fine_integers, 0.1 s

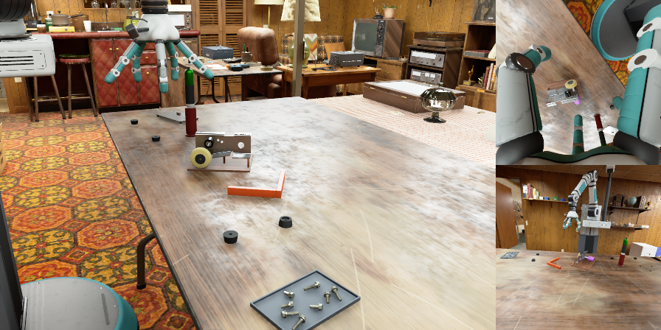R 387 -240 273, 0 3 -100, 9 100 3, 134, tips 0 -75 147, 113 -37 129, 44 61 147, -44 61 147, -113 -37 129. Base. Camera 178 -1259 437, 37 86 -35, 92 -39 0
38738,-23952,27289,1482,31342,413,13370,0,-7472,14695,11277,-3676,12922,4413,6055,14699,-4411,6054,14700,-11277,-3676,12923,0,0,0

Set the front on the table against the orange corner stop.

42347,-21602,24921,2691,31046,869,11814,0,-6972,14695,11300,-3696,12858,3813,5155,14699,-3811,5154,14700,-11300,-3696,12858,5,2,0
